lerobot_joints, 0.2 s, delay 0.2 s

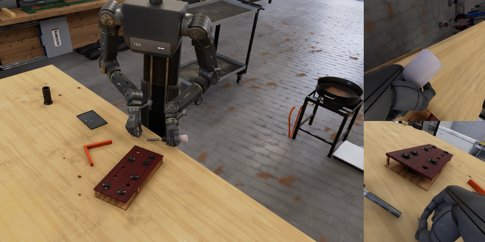R joints -16 14 -45 109 -24 -50 67, 307 17 780, 3 36 -93, 100 -7 1, 0, tips 14 33 90, 16 44 92, 6 37 58, -8 34 51, -18 33 47. L joints -28 15 -28 103 -71 -46 -117, 362 194 817, 99 3 11, -9 -42 90, 0, tips 29 -53 86, 17 -30 59, 5 -29 59, -7 -25 55, -18 -25 53. Torso joints 818. Base. Camera 1541 431 1787, -81 -14 -57, -22 97 8
{"right_j1.pos": -16.1, "right_j2.pos": 14.0, "right_j3.pos": -45.1, "right_j4.pos": 108.6, "right_j5.pos": -23.8, "right_j6.pos": -50.1, "right_j7.pos": 66.7, "right_grip.pos": 0, "right_thumb_x.pos": 14.4, "right_thumb_y.pos": 32.8, "right_thumb_z.pos": 90.0, "right_index_x.pos": 15.9, "right_index_y.pos": 43.8, "right_index_z.pos": 91.6, "right_middle_x.pos": 5.7, "right_middle_y.pos": 36.9, "right_middle_z.pos": 58.0, "right_ring_x.pos": -8.3, "right_ring_y.pos": 34.3, "right_ring_z.pos": 51.5, "right_little_x.pos": -17.8, "right_little_y.pos": 33.4, "right_little_z.pos": 47.1, "left_j1.pos": -28.0, "left_j2.pos": 15.1, "left_j3.pos": -27.8, "left_j4.pos": 102.9, "left_j5.pos": -71.2, "left_j6.pos": -46.0, "left_j7.pos": -116.9, "left_grip.pos": 0, "left_thumb_x.pos": 29.4, "left_thumb_y.pos": -53.3, "left_thumb_z.pos": 86.0, "left_index_x.pos": 16.7, "left_index_y.pos": -30.3, "left_index_z.pos": 58.6, "left_middle_x.pos": 4.6, "left_middle_y.pos": -29.0, "left_middle_z.pos": 58.6, "left_ring_x.pos": -7.4, "left_ring_y.pos": -25.4, "left_ring_z.pos": 55.4, "left_little_x.pos": -18.1, "left_little_y.pos": -24.6, "left_little_z.pos": 53.2, "t1.pos": 817.9, "forward.pos": 0.0, "left.pos": 0.0, "turn_left.pos": 0.0}

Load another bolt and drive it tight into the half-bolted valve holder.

{"right_j1.pos": -12.3, "right_j2.pos": 13.6, "right_j3.pos": -47.4, "right_j4.pos": 102.2, "right_j5.pos": -21.0, "right_j6.pos": -46.0, "right_j7.pos": 65.7, "right_grip.pos": 0, "right_thumb_x.pos": 14.6, "right_thumb_y.pos": 34.3, "right_thumb_z.pos": 89.3, "right_index_x.pos": 15.7, "right_index_y.pos": 43.3, "right_index_z.pos": 91.1, "right_middle_x.pos": 5.7, "right_middle_y.pos": 36.8, "right_middle_z.pos": 58.3, "right_ring_x.pos": -8.4, "right_ring_y.pos": 34.5, "right_ring_z.pos": 52.0, "right_little_x.pos": -17.6, "right_little_y.pos": 33.4, "right_little_z.pos": 47.2, "left_j1.pos": -27.7, "left_j2.pos": 14.6, "left_j3.pos": -28.1, "left_j4.pos": 102.0, "left_j5.pos": -71.5, "left_j6.pos": -46.1, "left_j7.pos": -116.7, "left_grip.pos": 0, "left_thumb_x.pos": 28.4, "left_thumb_y.pos": -55.0, "left_thumb_z.pos": 85.0, "left_index_x.pos": 18.1, "left_index_y.pos": -39.5, "left_index_z.pos": 46.7, "left_middle_x.pos": 3.8, "left_middle_y.pos": -37.1, "left_middle_z.pos": 48.8, "left_ring_x.pos": -8.5, "left_ring_y.pos": -34.5, "left_ring_z.pos": 43.5, "left_little_x.pos": -18.1, "left_little_y.pos": -33.6, "left_little_z.pos": 38.2, "t1.pos": 818.1, "forward.pos": 0.1, "left.pos": -0.1, "turn_left.pos": 0.0}
